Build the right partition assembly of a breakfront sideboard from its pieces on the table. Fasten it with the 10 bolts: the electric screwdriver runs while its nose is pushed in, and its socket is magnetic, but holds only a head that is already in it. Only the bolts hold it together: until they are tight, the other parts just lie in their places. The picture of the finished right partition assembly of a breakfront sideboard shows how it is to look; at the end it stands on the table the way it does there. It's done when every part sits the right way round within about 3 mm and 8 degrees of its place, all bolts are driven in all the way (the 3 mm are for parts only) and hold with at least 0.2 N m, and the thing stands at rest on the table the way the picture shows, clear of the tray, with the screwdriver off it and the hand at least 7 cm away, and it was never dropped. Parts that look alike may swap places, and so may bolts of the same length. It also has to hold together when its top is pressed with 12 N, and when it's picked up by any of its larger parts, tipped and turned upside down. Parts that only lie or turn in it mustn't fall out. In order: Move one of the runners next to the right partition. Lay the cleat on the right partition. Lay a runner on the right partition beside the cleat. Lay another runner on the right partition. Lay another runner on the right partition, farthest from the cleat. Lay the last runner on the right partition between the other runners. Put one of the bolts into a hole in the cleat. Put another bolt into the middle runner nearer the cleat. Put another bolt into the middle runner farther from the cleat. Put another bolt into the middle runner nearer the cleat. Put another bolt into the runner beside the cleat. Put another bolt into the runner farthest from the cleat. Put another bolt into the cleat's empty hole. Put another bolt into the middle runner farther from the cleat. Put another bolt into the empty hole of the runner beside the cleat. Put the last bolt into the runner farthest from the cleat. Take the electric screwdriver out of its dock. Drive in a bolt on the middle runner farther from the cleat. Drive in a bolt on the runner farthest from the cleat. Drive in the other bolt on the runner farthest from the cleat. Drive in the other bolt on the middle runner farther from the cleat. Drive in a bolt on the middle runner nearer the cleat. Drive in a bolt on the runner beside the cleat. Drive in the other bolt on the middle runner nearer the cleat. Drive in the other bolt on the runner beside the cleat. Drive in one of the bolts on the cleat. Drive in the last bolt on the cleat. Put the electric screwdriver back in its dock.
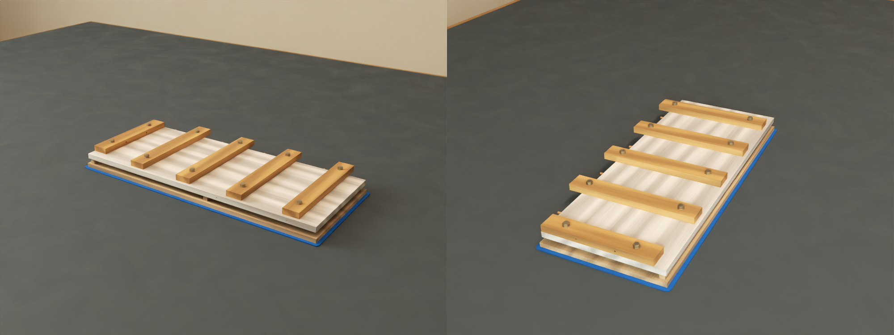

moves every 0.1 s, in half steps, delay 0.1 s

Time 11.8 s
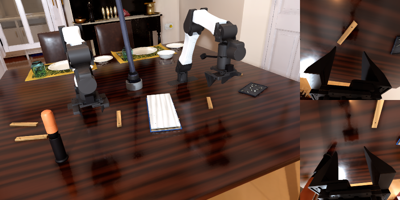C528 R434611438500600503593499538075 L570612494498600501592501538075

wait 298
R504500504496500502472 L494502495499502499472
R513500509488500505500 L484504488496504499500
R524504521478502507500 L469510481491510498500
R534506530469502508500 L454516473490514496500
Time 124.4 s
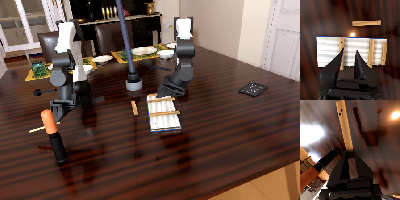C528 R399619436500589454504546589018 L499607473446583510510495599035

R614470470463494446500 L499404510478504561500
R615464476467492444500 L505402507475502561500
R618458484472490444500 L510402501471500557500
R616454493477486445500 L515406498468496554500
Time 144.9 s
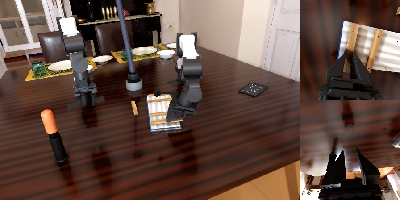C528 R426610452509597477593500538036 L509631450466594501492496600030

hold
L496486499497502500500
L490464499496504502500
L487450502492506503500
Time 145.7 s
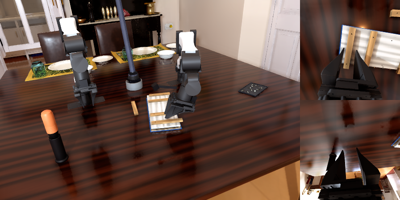C528 R426610452509597477593500538036 L504623452466594498502503600032

L424488559482556487503
L427492564482560487500
L432496565485560487500
L439496569486560485500
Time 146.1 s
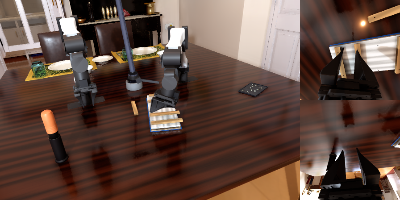C528 R426610452509597477593500538036 L489623464473596501539510591035

L446498573488560484500
L454498574490562484500
L458498569490562484500
L464496565490558484500
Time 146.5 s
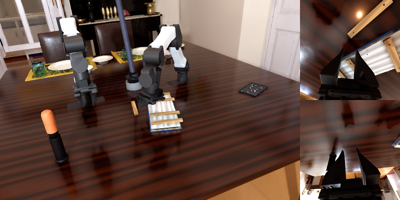C528 R426610452509597477593500538036 L479625477484599504573509567035

L470496561492556482500
L477496557493550483500
L480498549495546485500
L485514538498538487500
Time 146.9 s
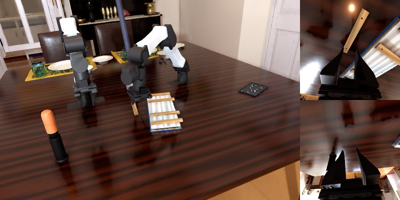C528 R426610452509597477593500538036 L472626488495600503593503537035

L489536530499532489500
L496550523501520490500
L500550516
L502538507
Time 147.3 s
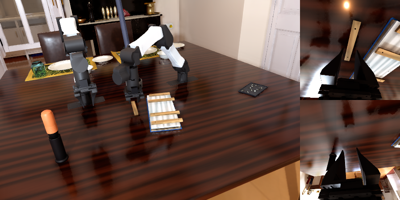C528 R426610452509597477593500538036 L470631493500600502598499521035

L502528504504504496500
hold
hold
L501510501
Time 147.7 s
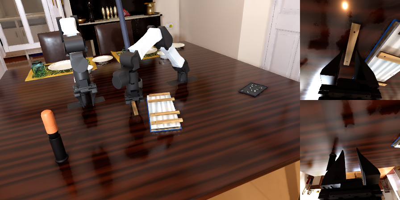C528 R426610452509597477593500538036 L470634493501600503598498520035

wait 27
L503510500500502497500
L504510498499502499500
L504510496500500500500
L504510498
L503510497
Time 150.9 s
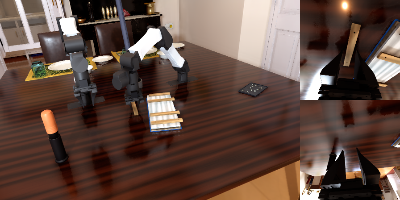C528 R426610452509597477593500538036 L470634493501600503598498521035

L504512496
L504514496
hold
L504512498500502500500
L506512500
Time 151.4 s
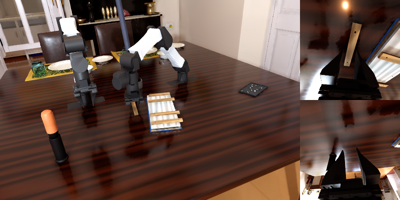C528 R426610452509597477593500538036 L470635492501600502598499520035

hold
hold
L503504497499500499465
hold
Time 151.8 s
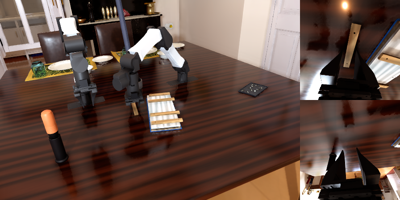C528 R426610452509597477593500538036 L470635493501600502598498520021

hold
hold
L503504497
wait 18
L503502497
L502482494497500500500
L502460491494502500500
L505440491493506502500
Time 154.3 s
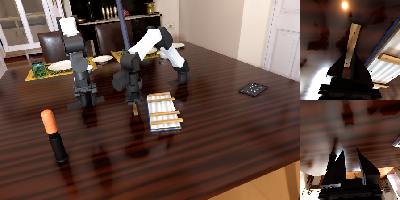C528 R426610452509597477593500538036 L471634493501600503598498520018

L511432491493510502500
L521440492492524503500
L532454488490540505500
L546464487489552504500
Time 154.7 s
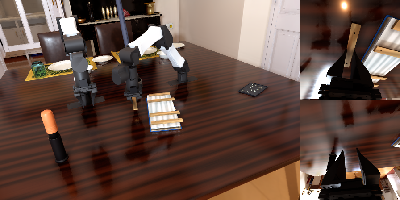C528 R426610452509597477593500538036 L473627492500600501600500508018

L555472490492556501500
L556478488490558499500
L554480484490560499500
L553480483490562499500
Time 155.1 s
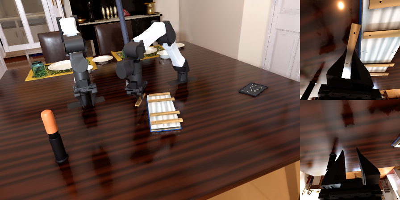C528 R426610452509597477593500538036 L482623490499600497595500470018

L551480478490562499500
L551482478489560498500
L551484478491560498500
L547488483494560498500
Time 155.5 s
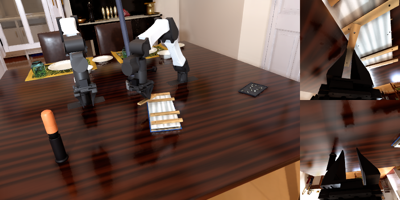C528 R426610452509597477593500538036 L491621487498600494575498434018

L546494484499562499500
L545496492503560497500
L542498495507556498500
L538500499507548498500
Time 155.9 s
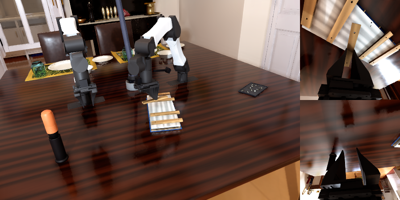C528 R426610452509597477593500538036 L500622485499600497541497409018

L534502498507544498500
L525518498508536499500
L518534497510530501500
L511542499507518501500
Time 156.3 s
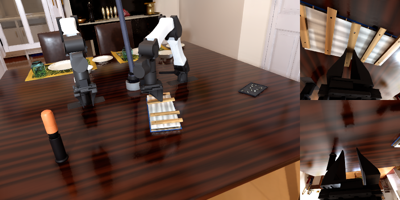C528 R426610452509597477593500538036 L505625484500600502514502401018

L506544500506510500500
L503534503
L503524503
hold
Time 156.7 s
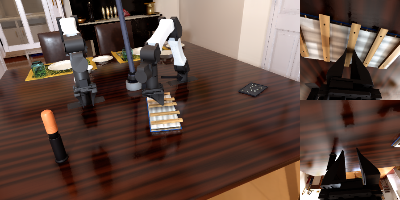C528 R426610452509597477593500538036 L506629484501600503508503400018

hold
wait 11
L503514500501500501500
L504510498
L504504498500498500500
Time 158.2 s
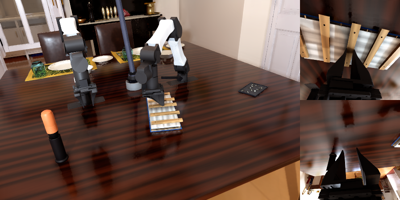C528 R426610452509597477593500538036 L506630484501600503508503400018

L503504497
L504510498
L503516500503500500500
L504522501504500498500
L504520501
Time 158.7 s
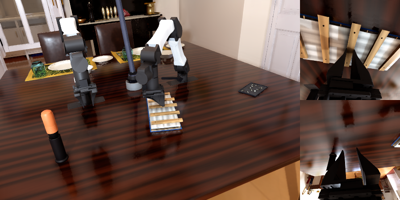C528 R426610452509597477593500538036 L507630484501600503509503400018

hold
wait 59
L504514501
L503506500500500500500
L499500499500500500515
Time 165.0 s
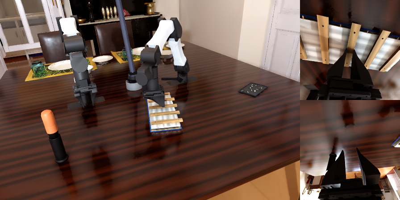C528 R426609452509597477593500538036 L507631484501600503509503400018

L499498499499500501514
hold
L500498497
R497500500501500501509 L500496497
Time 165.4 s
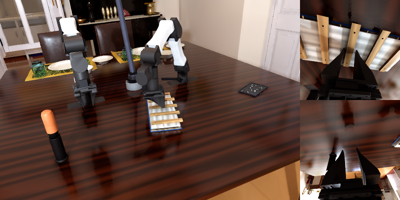C528 R426609452509597477593500538036 L507631484501600503509503400032

R506504502505504497500 L494480498499502501500
R518508510512508492500 L490460499497502503500
R531514519520512486500 L501446493496498504500
R540518524527514484500 L516442490496494507500
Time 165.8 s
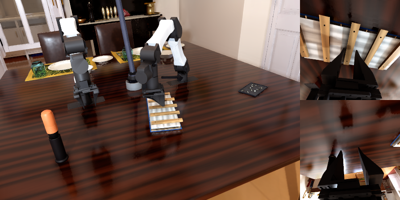C528 R429611454513598483594493534045 L507627484501600504509504400032

R549520530533520481500 L537456485495486512500
R556518536538524481500 L567478476497476516500
R559516542545528479500 L589494475497468519500
R561512543550532480500 L599502478496466520480
